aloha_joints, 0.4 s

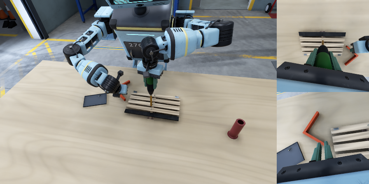R joints 115 19 -96 84 115 -97 62, 433 -72 74, -55 -2 -83, -5 100 1, 11. L joints 140 31 -100 103 107 -87 57, 488 118 213, 1 0 -100, -23 -97 0, 37. Torso joints 362. Base. Camera 1078 236 767, -68 -21 -70, -23 97 -7
[2.444, 0.540, -1.741, 1.801, 1.861, -1.517, 0.994, 0.33, 1.998, 0.331, -1.678, 1.464, 2.008, -1.689, 1.086, 0.10, 0.362, 0.000, 0.000, 0.000]

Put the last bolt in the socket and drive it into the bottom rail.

[2.452, 0.541, -1.736, 1.800, 1.867, -1.523, 0.994, 0.00, 2.061, 0.360, -1.732, 1.637, 1.795, -1.766, 0.645, 0.14, 0.359, 0.000, 0.000, 0.000]
